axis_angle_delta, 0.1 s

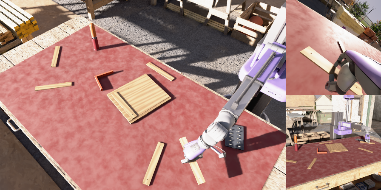R 846 -12 56, -13 6 -99, 85 -50 -14, 9, tips 18 27 105, 18 69 104, 7 32 70, -8 28 64, -17 31 57. Base. Camera 1327 104 1092, -47 -43 -77, -67 74 0

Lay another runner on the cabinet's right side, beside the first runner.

position: -1.1 -5.5 0.4; rotation: 0.53 0.47 0.71 2.8; gripper: 0.0; thumb: 0.0 0.6 -0.2; index: 0.1 -0.7 -0.3; middle: 0.0 0.0 0.0; ring: 0.0 0.0 -0.1; little: 0.0 0.0 0.1
